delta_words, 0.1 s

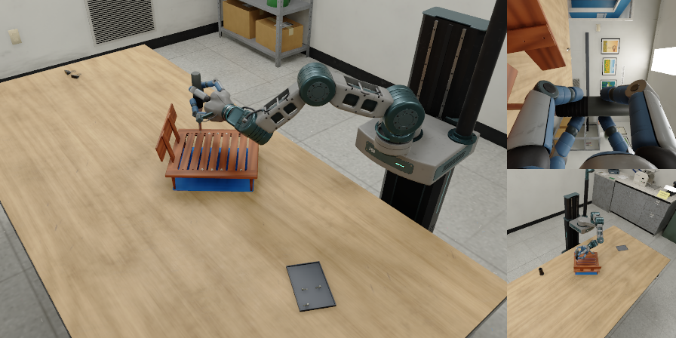R -188 746 1400, -67 -1 75, 53 -71 47, 41, tips 0 -31 156, 32 0 156, 0 30 155, -29 0 156. Base. Camera 1746, 0 61 79, 100 0 0

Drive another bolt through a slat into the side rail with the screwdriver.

R down 1 tipaway 0 close 15t498527487i473488487m488472485r539490475 B500500500
